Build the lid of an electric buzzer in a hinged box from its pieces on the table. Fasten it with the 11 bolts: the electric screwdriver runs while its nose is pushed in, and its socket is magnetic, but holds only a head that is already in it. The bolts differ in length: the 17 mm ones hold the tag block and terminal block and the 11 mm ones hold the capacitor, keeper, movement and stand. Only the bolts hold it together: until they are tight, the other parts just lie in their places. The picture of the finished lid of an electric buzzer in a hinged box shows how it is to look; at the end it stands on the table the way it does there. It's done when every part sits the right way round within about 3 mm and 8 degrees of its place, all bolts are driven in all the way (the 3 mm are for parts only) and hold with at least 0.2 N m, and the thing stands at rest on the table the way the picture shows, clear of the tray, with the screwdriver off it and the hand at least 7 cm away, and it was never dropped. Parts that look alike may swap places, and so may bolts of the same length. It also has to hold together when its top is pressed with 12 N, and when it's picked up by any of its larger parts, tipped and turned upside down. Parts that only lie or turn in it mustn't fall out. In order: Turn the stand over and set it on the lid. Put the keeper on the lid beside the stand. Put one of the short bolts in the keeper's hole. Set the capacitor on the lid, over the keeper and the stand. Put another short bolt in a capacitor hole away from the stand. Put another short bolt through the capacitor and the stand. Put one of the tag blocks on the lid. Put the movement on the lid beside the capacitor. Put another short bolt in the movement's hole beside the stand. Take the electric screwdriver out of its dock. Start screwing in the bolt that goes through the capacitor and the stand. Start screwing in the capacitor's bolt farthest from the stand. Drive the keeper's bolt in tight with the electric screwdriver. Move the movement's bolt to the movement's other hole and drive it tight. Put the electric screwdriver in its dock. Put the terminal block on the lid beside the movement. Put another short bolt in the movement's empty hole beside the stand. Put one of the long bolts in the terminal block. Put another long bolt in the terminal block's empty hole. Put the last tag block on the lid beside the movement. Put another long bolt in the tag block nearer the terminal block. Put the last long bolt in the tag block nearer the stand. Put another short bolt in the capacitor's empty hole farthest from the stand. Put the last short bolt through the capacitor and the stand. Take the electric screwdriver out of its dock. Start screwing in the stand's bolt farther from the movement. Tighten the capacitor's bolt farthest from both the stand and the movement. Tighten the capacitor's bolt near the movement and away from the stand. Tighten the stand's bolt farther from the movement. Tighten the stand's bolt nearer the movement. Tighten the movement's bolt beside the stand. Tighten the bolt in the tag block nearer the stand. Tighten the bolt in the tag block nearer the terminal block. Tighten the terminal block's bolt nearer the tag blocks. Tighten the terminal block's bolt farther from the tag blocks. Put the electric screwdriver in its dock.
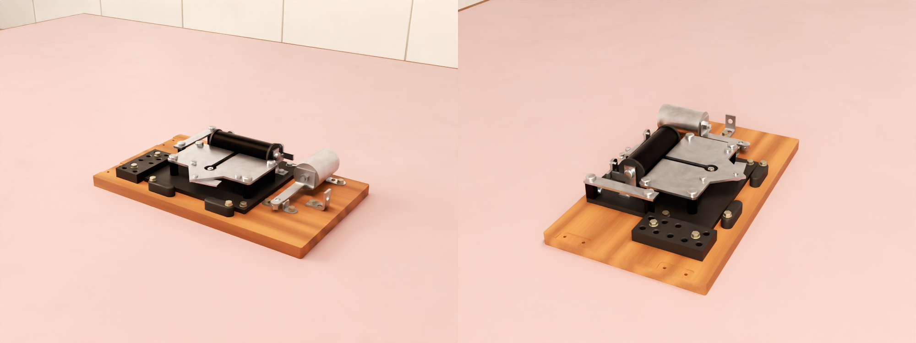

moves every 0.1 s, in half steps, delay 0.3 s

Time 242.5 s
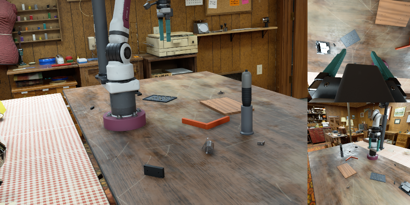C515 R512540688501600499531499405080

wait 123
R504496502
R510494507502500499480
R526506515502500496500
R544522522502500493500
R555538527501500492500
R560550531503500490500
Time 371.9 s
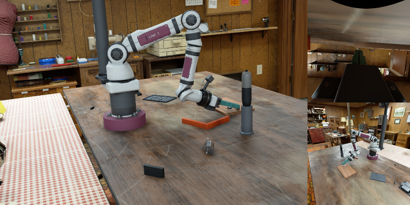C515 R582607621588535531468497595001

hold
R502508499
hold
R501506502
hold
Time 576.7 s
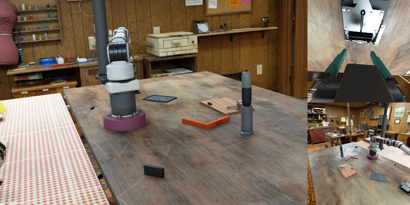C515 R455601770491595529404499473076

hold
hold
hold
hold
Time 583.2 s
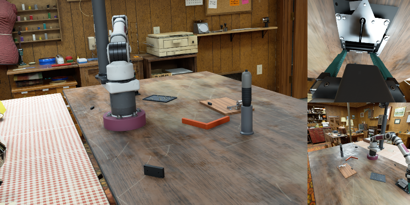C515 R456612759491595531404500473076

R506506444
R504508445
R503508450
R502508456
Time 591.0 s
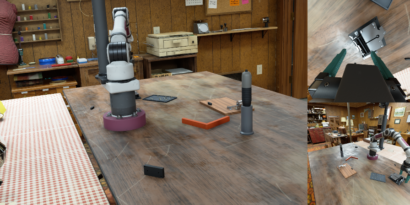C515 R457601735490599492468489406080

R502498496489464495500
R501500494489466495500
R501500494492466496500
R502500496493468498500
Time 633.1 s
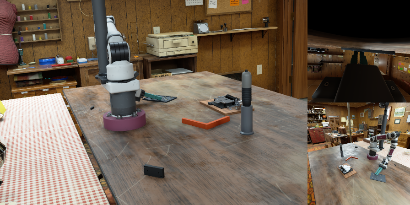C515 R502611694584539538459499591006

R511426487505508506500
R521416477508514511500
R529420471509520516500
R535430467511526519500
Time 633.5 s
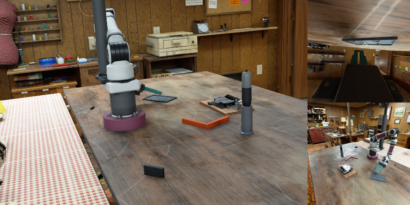C515 R503602694584541537460498592006

R537444463514528522500
R539456462514528522500
R538466464514528522500
R538472464514528522500
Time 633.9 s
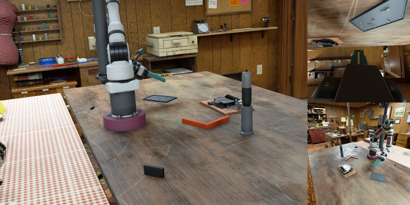C515 R509586687582550528476486596006

R540478463513528521500
R538484464513528521500
R537490466514528522500
R535492467514528522500
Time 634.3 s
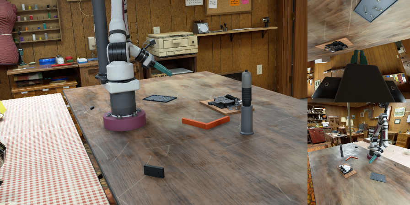C515 R518579679577561518499474596006

R535492467514528522500
R535494467513528521500
R534496465511528522500
R534498465512528523500
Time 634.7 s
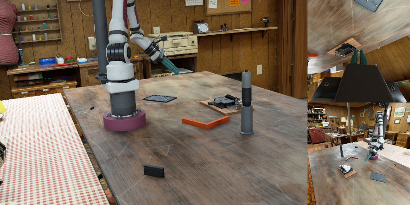C515 R525577672568573510524466591006

R538500467514528522500
R540504466513526521500
R540506466511526522500
R536508468511526522500
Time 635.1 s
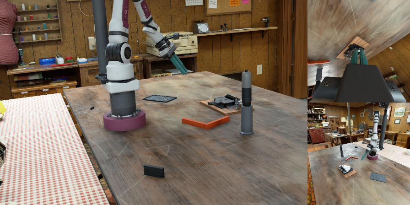C515 R533576664556583505548464580006

R532508466511526519500
R532508466511524519500
R535512467513526521500
R538516464512526523500
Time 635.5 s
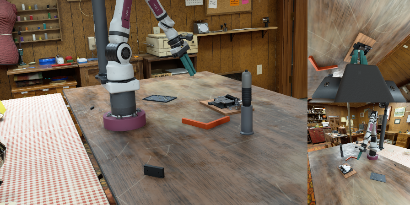C515 R541578657542591504568466565006

R540522463512526523500
R539528462513526521500
R540530460513528521500
R544532458512528523500
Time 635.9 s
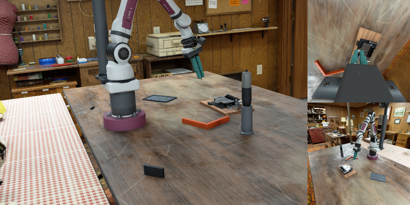C515 R549580650527596506584474548006

R546538454512526523500
R544548452511526522500
R540560456510524520500
R533568464509522516500
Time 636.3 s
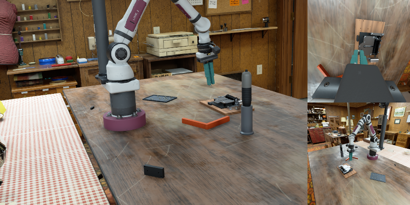C515 R558587641511599512595486527006

R521564475505516511500
R511554485502508506500
R505536494501504502500
R502520499
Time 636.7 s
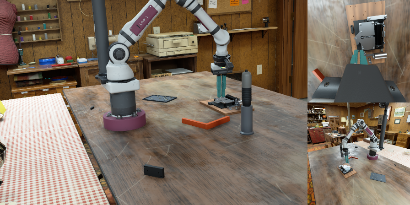C515 R567600632500598520599498510006

hold
hold
R500500500
hold
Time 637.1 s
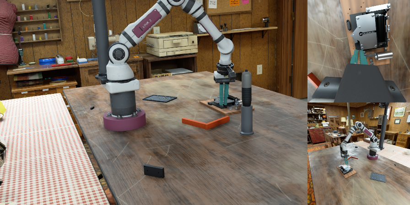C515 R568607631498598521600500507006

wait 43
R498502501
R498506501
hold
R500502500
hold
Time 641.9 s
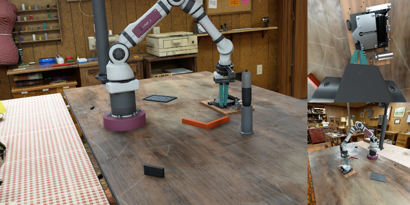C515 R567607631499598521600500507006

hold
hold
hold
hold
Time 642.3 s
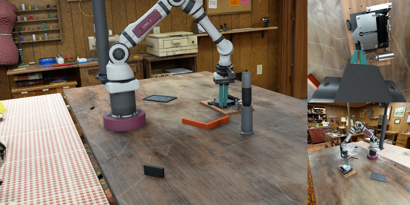C515 R567608631498598521600500507006

hold
hold
hold
R500502500
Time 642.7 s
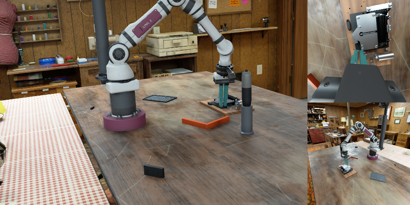C515 R567608631499598521600500507006

R499502498
hold
hold
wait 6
R497500500
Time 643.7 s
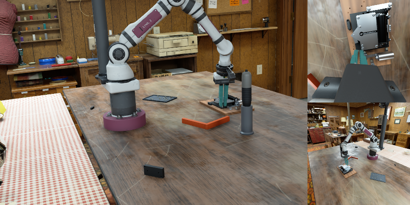C515 R567608631499598521600500507006

hold
R496498498
R496498498
R497500500
hold
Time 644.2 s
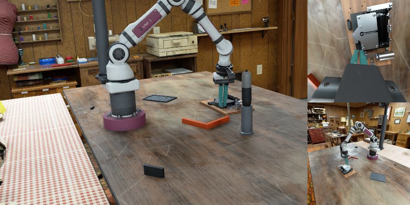C515 R567608631499598521600500507006

R498504501
hold
hold
hold
hold
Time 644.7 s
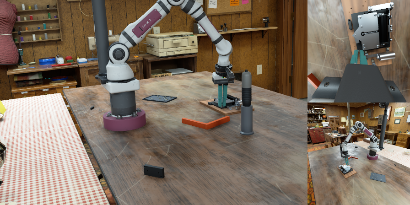C515 R566608631499598521600500507006

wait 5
R499498498
R500496497
hold
R503500500
hold
hold
R500504500
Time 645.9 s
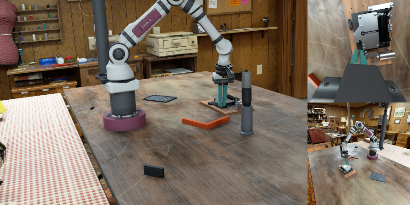C515 R566607630499598521600500507006

hold
R500502500
hold
hold
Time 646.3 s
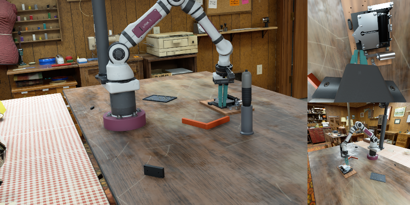C515 R567608631499598521600500507006

hold
hold
hold
hold
hold
R500502500
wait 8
R501502502
R501506502
R500506500
R502506499
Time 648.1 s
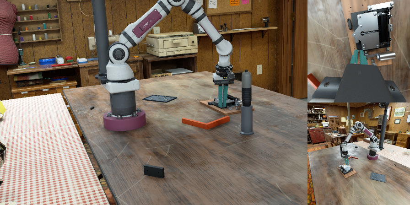C515 R567608631499598521600500507006

hold
hold
hold
hold
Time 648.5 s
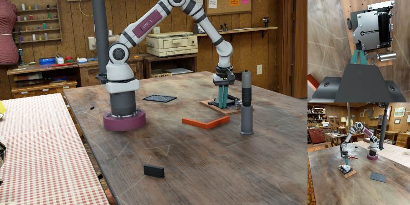C515 R567609631498598521600500507006

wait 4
R502498499
R499496498
hold
hold
hold
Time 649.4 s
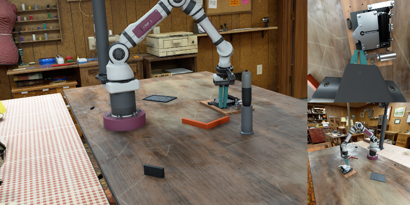C515 R567609631498598521600500508006

hold
R500502500
R500504500
hold
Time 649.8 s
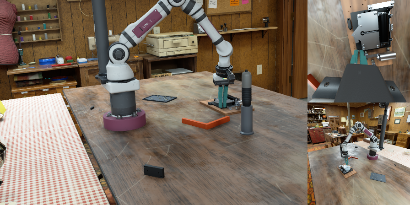C515 R567609631499598521600500507006

R500502500
hold
hold
hold
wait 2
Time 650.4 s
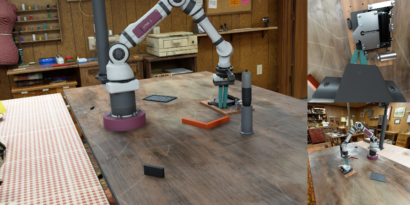C515 R567609631499598521600500507006

R500500500
R500498500
R498496501
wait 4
R500502500
R500504500
hold
hold
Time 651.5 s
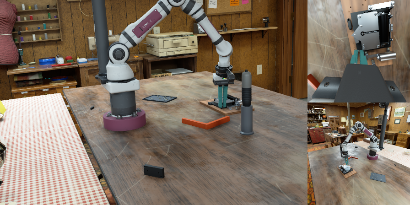C515 R567609631499598521600500507006

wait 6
R500498500
R500496500
hold
hold
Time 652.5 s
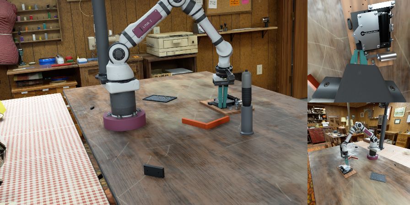C515 R567609631499598521600500507006

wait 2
R500504500
hold
R500502500
hold
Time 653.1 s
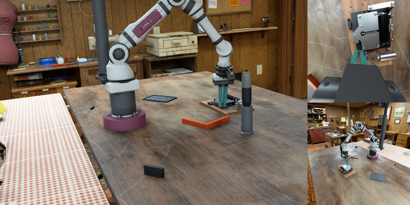C515 R567609631499598521600500507006

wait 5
R500500500
R500496500
hold
hold
hold
hold
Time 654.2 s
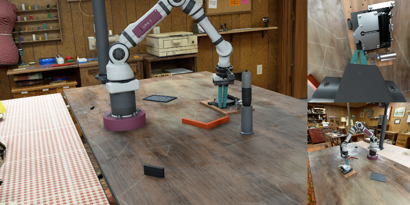C515 R567609631499598521600500507006

R501502502
R501504502
R500504500
R500502500
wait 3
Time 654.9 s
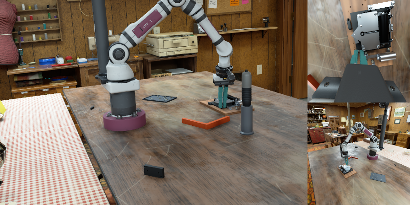C515 R567609631499598521600500507006

hold
hold
hold
R500498500
R500496500
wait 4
